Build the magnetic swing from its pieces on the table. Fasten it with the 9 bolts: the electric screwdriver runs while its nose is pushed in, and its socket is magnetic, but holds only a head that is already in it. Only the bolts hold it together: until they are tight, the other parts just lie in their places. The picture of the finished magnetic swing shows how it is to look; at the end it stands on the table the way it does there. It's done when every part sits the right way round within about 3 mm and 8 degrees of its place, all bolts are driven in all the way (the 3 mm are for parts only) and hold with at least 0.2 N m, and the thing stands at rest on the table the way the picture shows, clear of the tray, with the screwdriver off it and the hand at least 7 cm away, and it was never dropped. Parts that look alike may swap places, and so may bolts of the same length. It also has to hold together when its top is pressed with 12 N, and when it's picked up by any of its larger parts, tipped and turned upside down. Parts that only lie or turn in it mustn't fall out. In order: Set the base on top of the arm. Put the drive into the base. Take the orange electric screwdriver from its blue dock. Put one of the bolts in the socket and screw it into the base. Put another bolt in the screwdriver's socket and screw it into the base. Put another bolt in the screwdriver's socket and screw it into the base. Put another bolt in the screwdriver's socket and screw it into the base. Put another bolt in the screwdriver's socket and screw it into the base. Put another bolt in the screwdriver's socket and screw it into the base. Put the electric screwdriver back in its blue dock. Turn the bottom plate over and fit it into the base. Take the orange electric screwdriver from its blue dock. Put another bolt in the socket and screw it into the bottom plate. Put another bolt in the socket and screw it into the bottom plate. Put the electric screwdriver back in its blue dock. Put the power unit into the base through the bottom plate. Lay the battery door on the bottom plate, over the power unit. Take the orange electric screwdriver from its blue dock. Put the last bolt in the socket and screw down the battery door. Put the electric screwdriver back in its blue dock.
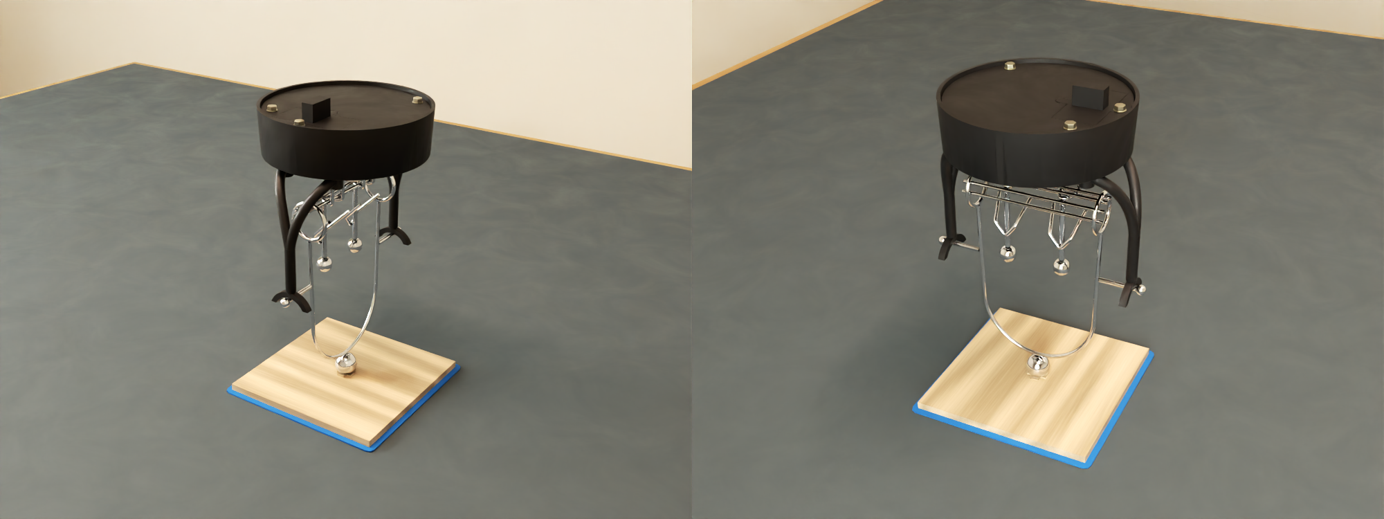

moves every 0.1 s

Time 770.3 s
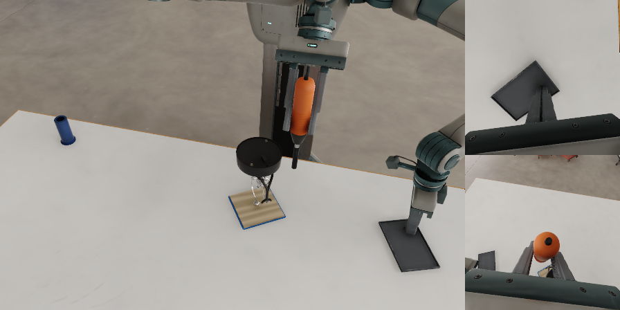C543 R531627400486582445403501526036e461572465 L615715407506600498540500592002e676616453

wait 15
L500499501
L500494501
L499486501
L492472500500499503500
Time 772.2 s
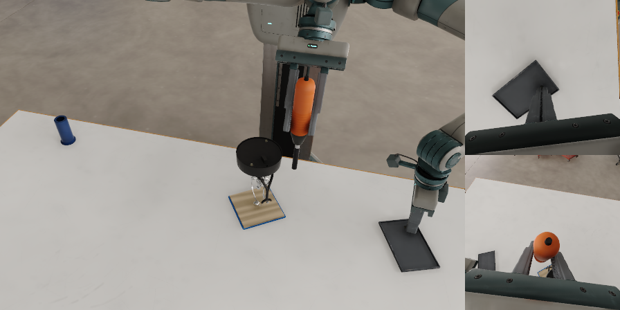C543 R531627399486582445403501526036e461572465 L615713407506600497540500592002e677615453

L484461500501498508500
L467457500502496517500
L450460500503495526500e507493506
L438465499504493532500
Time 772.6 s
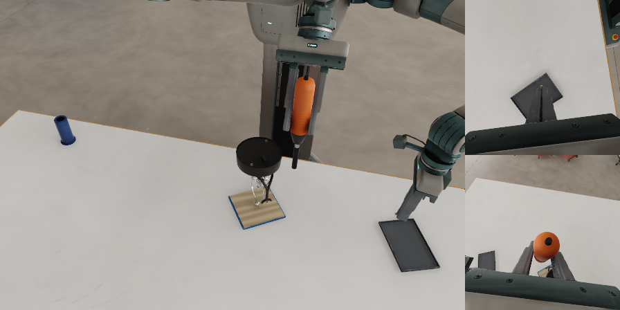C543 R531627400486582445403501526036e461572465 L603699407484599500534506594002e679612455

L433467497505492535500
L432467498507492536500
L432465498507493537500
L433463499508493537500
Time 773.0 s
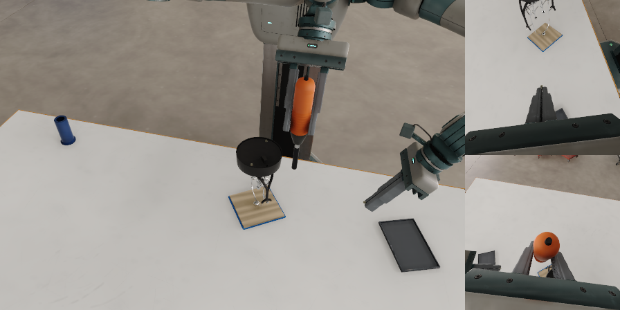C543 R531627399486582445403501526036e461572465 L579688406445583505522509597002e680615456

L434462499508493537500
L435462499509494537500e489529497
L436461498510495536500
L437462497510495534500
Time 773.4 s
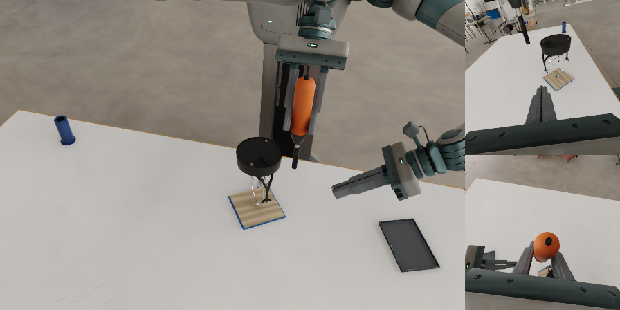C543 R531626400486582444403501526036e461572465 L556674405415551508513505599002e677623455

L439464498509496530500
L447470500506497521500
L456476501503498513500
L467483503
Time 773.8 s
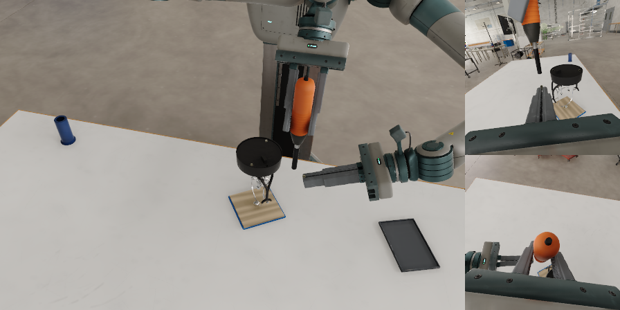C543 R531627399486582445403501526036e461572465 L538665405405529508509500600002e669634452

L477489504
L486494503
L491496502500500500500
hold
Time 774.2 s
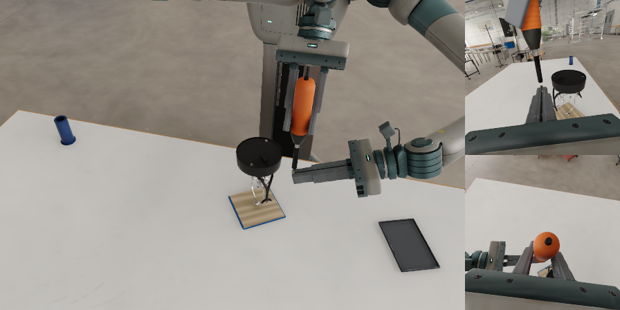C543 R531627400486582445403501526036e461572465 L533663405404528508509500600002e666635450

L497497501
hold
hold
hold
L499499502
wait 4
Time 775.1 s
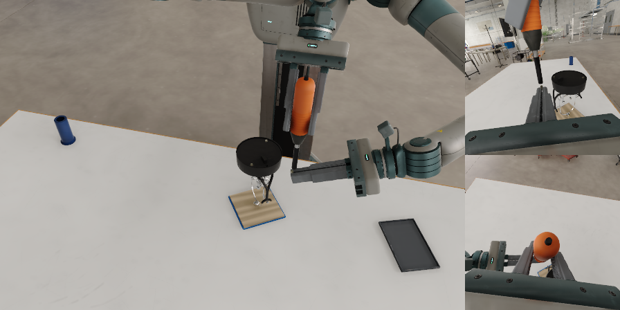C543 R531627400486582445403501526036e461572465 L533662405404528508509500600002e666635450

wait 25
L499498501500500500509
L500496501
L502493500500500500509
L503491501500500500509
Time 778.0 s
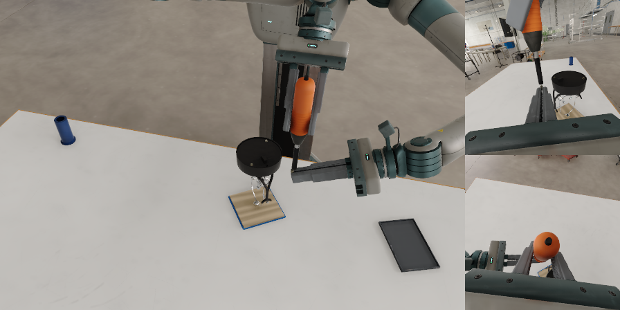C543 R531627399486582445403501526036e461572465 L533662405404528508509500600002e666634450

L502492501
L500494502500500501509
L499495502500500503500
L498496502500500506500
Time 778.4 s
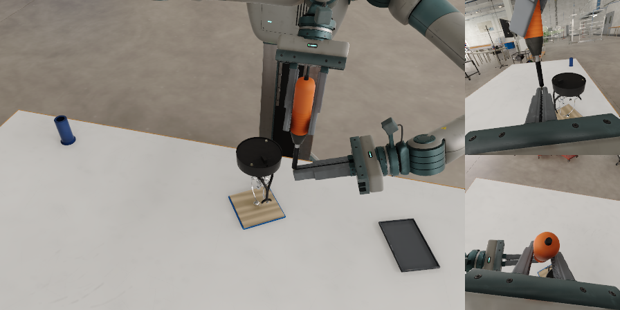C543 R531627400486582445403501526036e461571465 L534660405404527508509499600002e666634450

L498495501501500510500e496520504
L497494501501500513509
L497495501501500515509
L497495502501500515500
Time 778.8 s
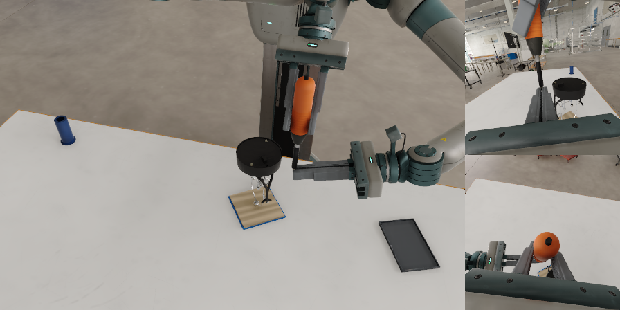C543 R531626399485582444403501526036e461572465 L533659405401514509509499600003e665642452

L498495502501500514500
L498495502501500510500
L499495501500500506500
L499495501
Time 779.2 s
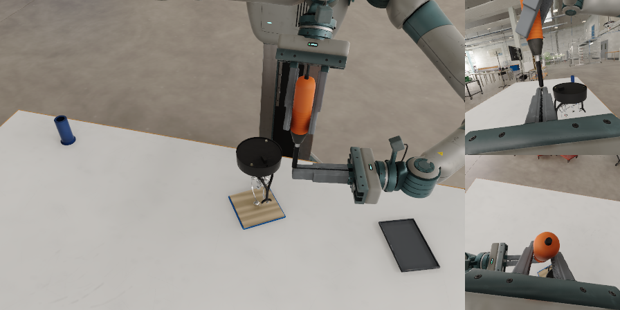C543 R531626400485582444403501526036e461572465 L533658405400501509509499600003e663651455

L499494502
hold
L500495503
hold
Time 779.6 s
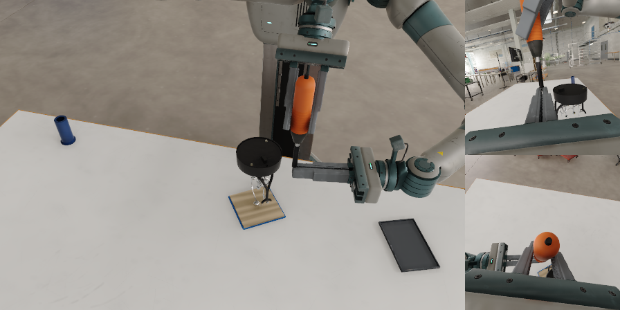C543 R531626400486582444403501526036e461572465 L533658406400500509509500600003e663651456

L500496501
hold
hold
L499498501
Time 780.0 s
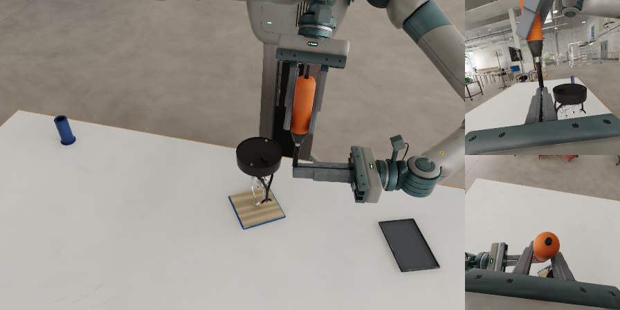C543 R531626400486582444403501526036e461572465 L533657405400501509509500600003e663650456

L499499501
L499499501
hold
L499499502
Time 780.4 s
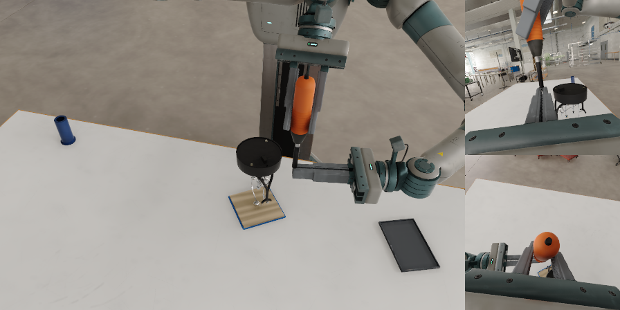C543 R531626400486582444403501526036e461572465 L533658405400500509509500600003e663651456

hold
hold
hold
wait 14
L500498501500500501514
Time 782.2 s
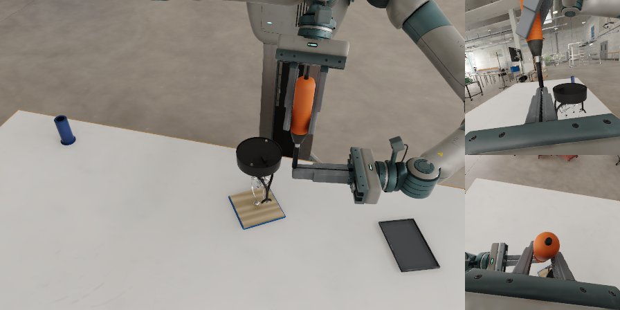C543 R531626400486582444403501526036e461572465 L533658405400500509509500600003e663651456

L500498501500500501509
hold
hold
L500503502500500499500
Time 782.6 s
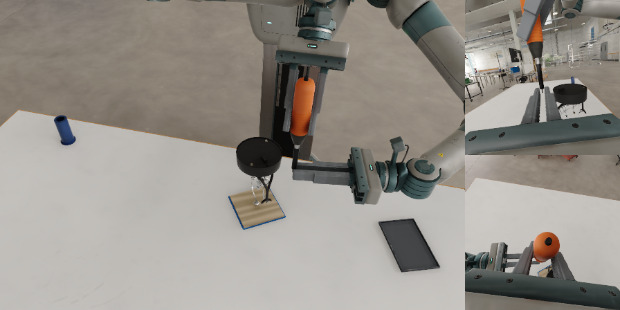C543 R531627399486582444403501526036e461572465 L533658405400499509509500600012e663651456

L503508502500500498500
L505512501500500497500
L506513501500500497500
L504510500
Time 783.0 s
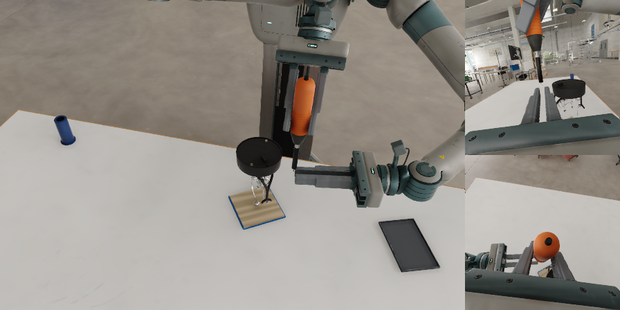C543 R531627400486582445403501526036e461572465 L535662405400502509509499600012e664651456

hold
L500502501499500499500
hold
hold
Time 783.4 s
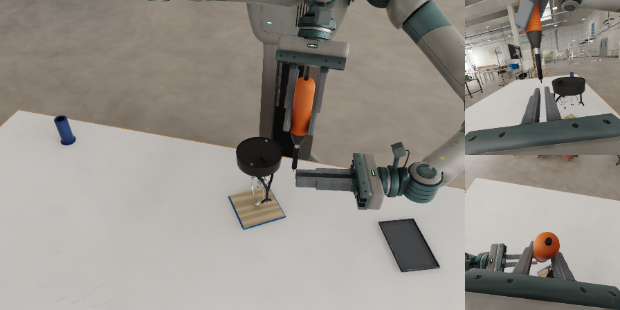C543 R531627400486582445403501526036e461572465 L535663405400503509509500600012e664652457

hold
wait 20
R499496503 L499498504500500500503
R497491504 L497497511
R491487509 L494496520500500500494
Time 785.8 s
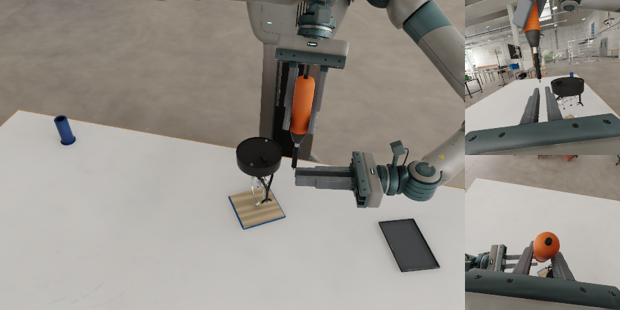C543 R531626400486582445403501526036e461572465 L535663407400503509509500600015e664651457

R481487518 L490495529
R472491526 L487494535
R465499531 L486493539
R467508529501500500500 L487494540500500500493
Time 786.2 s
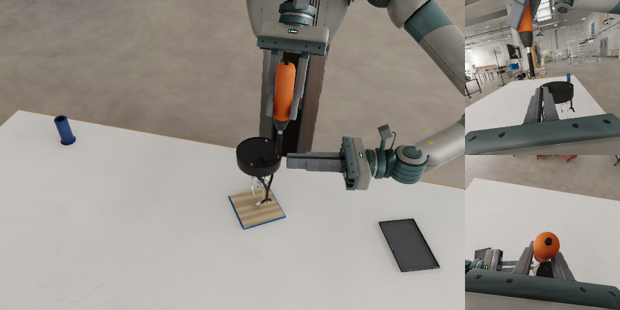C543 R521624408486582444403501526036e452570469 L531661419400504509509500600000e667652459

R478517519 L488495538
R490521510 L490497533
R498518503 L493499524
R500512502 L495502516
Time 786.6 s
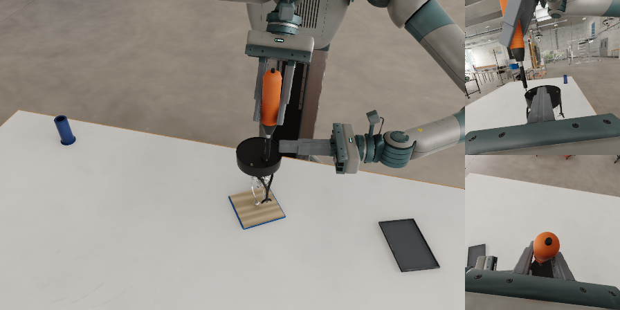C543 R518631411486582445403501526036e446573470 L528661429400503509509499600000e670652462

R500507502 L496504509e498501500
R499504503 L497504505
R499502502 L498502502
L499501501
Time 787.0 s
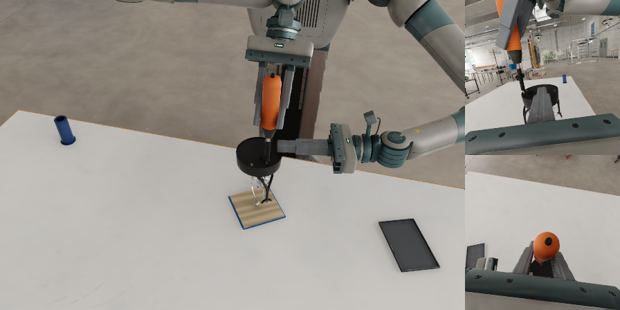C543 R517633412486582445403501526036e446575470 L527662431400503509509499600000e669652462

R500499502
R500499502 L500500501
hold
hold
hold
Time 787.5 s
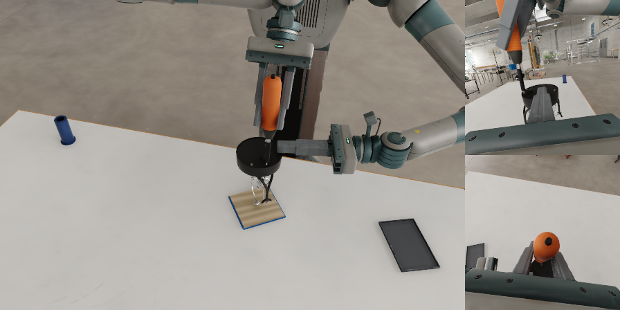C543 R518633412486582445403501526036e446575470 L527662430400503509509499600000e669652462

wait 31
R500500502
R500502502
R500503501
R500502501
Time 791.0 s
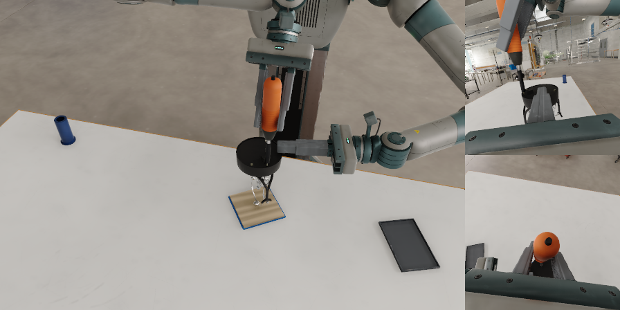C543 R518634412486582445403501526036e446575469 L527662430400503509509499600000e669652462

hold
hold
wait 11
R499499502
R499500502
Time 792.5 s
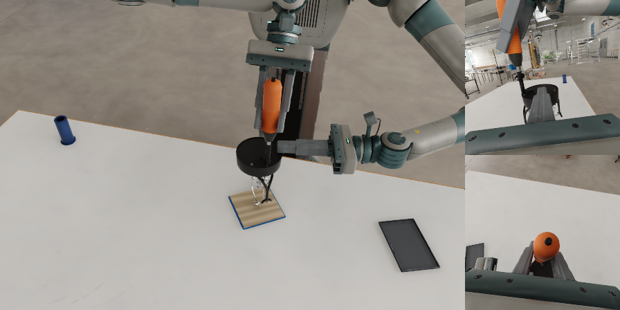C543 R518635411486582445403501526036e446576469 L527662430400503509509499600000e669652462

R500501502
R500501502
hold
R499499501
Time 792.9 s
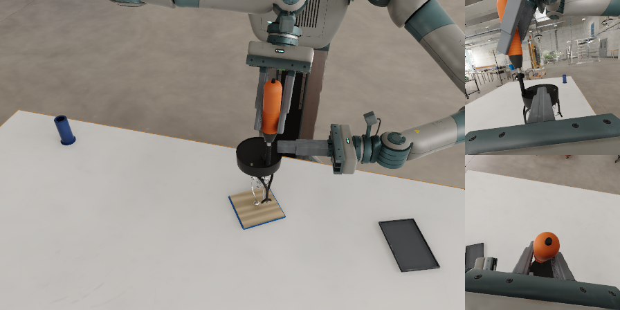C543 R518636411486582445403501526036e446576469 L527662430400503509509499600000e669652462

hold
R499500502
hold
hold
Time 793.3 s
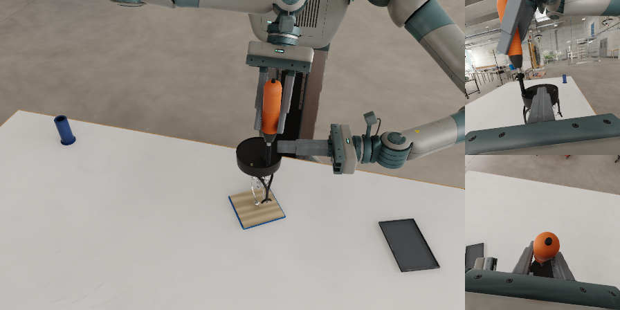C543 R518636412486582445403501526036e446576469 L527662430400503509509499600000e669652462

R499500502
R498500502
R498500501
hold
R499499500
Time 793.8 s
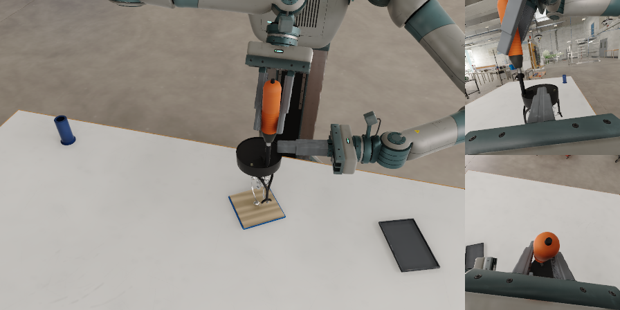C543 R518636412486582445403501526036e446577469 L527662430400503509509499600000e669653462

R500499500
hold
R501499502
hold
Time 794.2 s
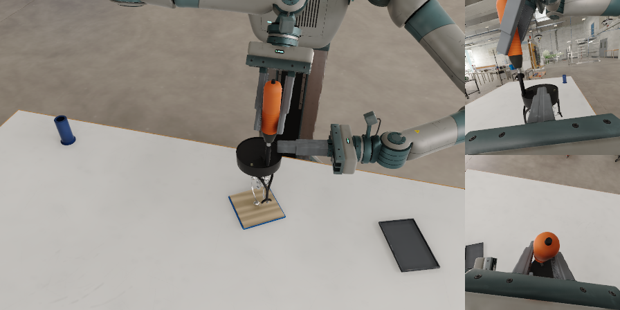C543 R518636411485582445403500526036e446576469 L527662430400503509509499600000e669653462

R499499503
hold
R498499502
R498499501
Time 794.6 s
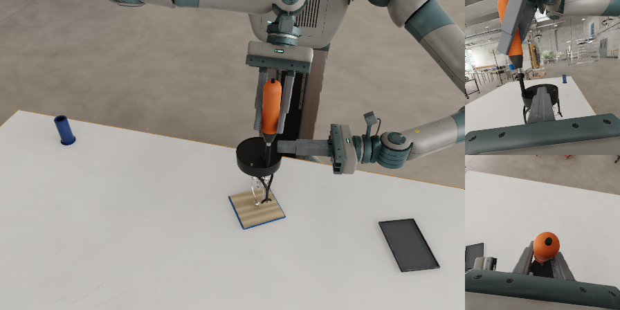C543 R518636412486582445403501526036e446576469 L527662430400503509509499600000e669652462

R499499500
hold
hold
R500499502
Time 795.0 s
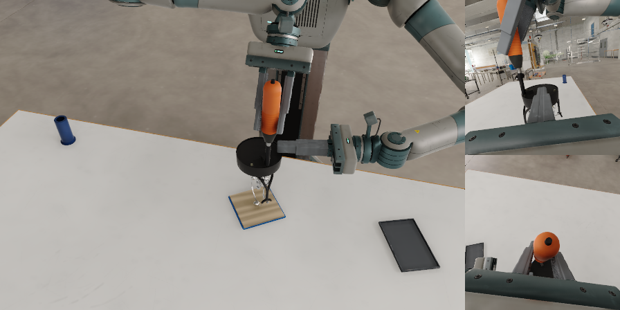C543 R518636411486582445403501526036e446577469 L527662430400503509509499600000e669652462

hold
R500501502
hold
R499502501
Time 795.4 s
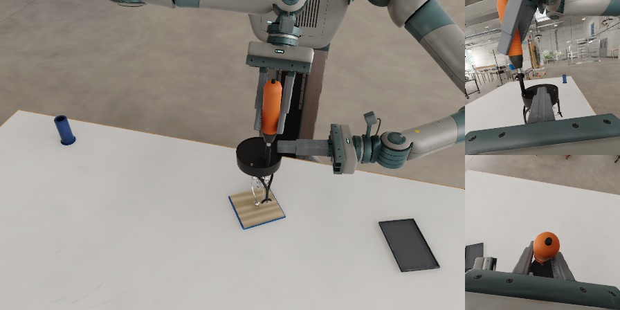C543 R518636412485582445403500526036e446577469 L527662430400503509509499600000e669652462

R499502501
hold
hold
hold
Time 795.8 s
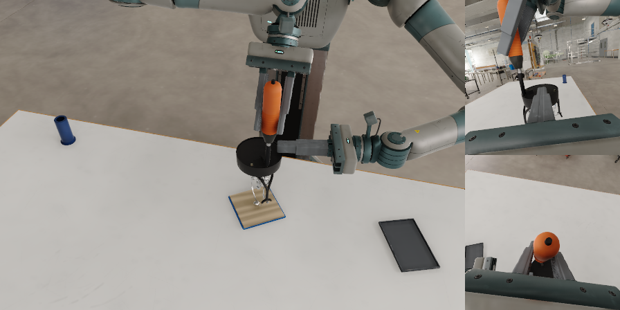C543 R518636412486582445403500526036e446577469 L527662430400503509509499600000e669652462

hold
hold
hold
hold
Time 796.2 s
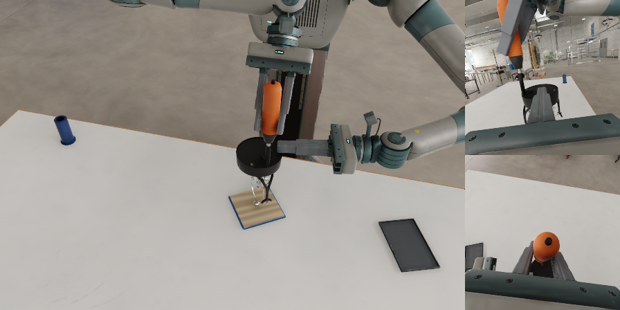C543 R518636412486582445403500526036e446577469 L527662430400503509509499600000e669653462

hold
hold
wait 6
R499501501
hold
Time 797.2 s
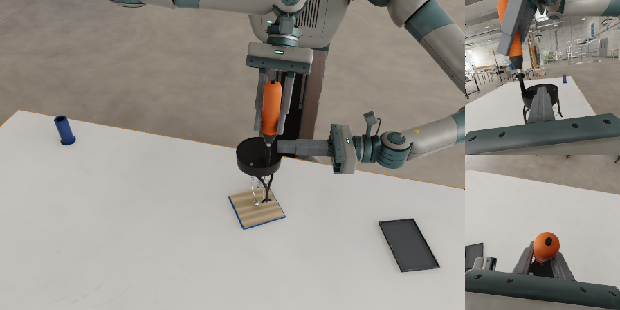C543 R518636412486582445403500526036e446577469 L527662430400503509509499600000e669652462

R499502501
hold
hold
hold
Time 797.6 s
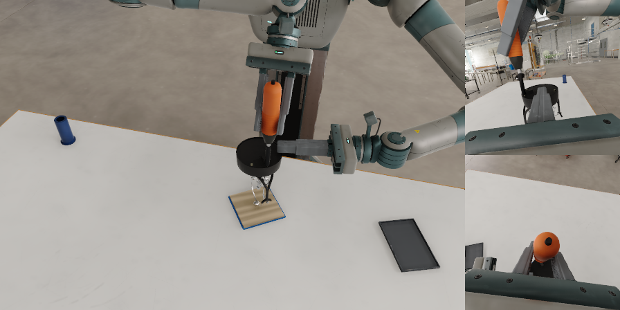C543 R518637412486582445403500526036e446577469 L527662430400503509509499600000e669652462

hold
hold
hold
hold
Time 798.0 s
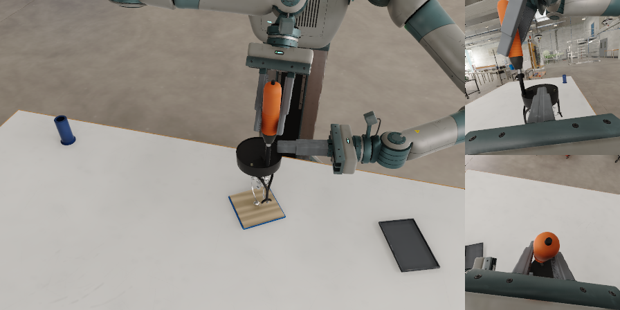C543 R518637412486582445403500526036e446577469 L527662430400503509509499600000e669652462

hold
hold
hold
hold
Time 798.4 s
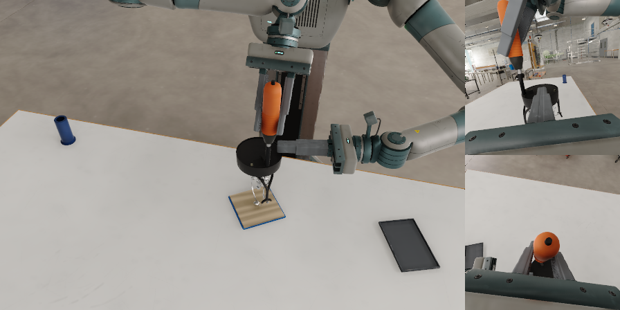C543 R518637412486582445403500526036e446577469 L527662430400503509509499600000e669652462

hold
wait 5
R499501500
R499502500
hold
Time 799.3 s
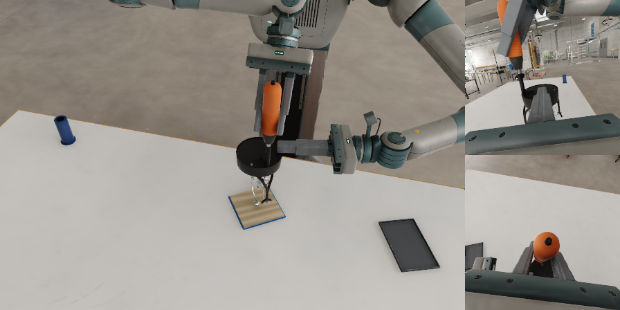C543 R518637411486582445403500526036e446577469 L527662430400503509509499600000e669652462

hold
R499502501
hold
hold
